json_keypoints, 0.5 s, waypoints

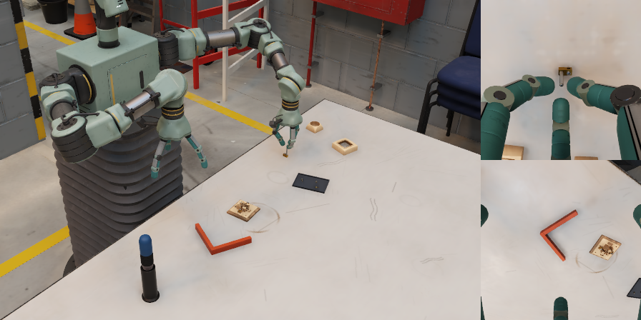R 431 -136 281, 0 0 -100, 0 100 0, 142, tips 0 -82 147, 71 41 147, -71 41 147. L 432 436 62, 0 0 -100, -91 -41 0, 16, tips 0 16 146, 14 -8 146, -14 -8 146. Base. Camera 1406 -1093 1204, -51 65 -56, 78 62 2
{"right": {"points": [430.9, -135.5, 400.7, 431.0, -216.6, 280.7, 431.0, -54.5, 280.7], "thumb": [0.0, -81.8, 146.7], "index": [70.7, 40.7, 146.7], "middle": [-70.7, 40.7, 146.7]}, "left": {"points": [431.6, 436.6, 182.4, 415.4, 428.8, 62.4, 447.9, 443.4, 62.3], "thumb": [0.0, 15.8, 146.2], "index": [13.6, -8.0, 146.5], "middle": [-13.7, -7.8, 146.5]}, "base": [0.0, 0.0, 0.000]}

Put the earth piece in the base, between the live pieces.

{"right": {"points": [430.8, -135.6, 400.7, 430.9, -216.6, 280.7, 430.9, -54.5, 280.8]}, "left": {"points": [430.4, 437.5, 158.5, 414.1, 429.6, 38.5, 446.9, 444.4, 38.5], "thumb": [0.0, 15.2, 146.2], "index": [13.6, -8.5, 147.0], "middle": [-13.5, -8.2, 147.2]}, "base": [0.0, 0.1, 0.000]}
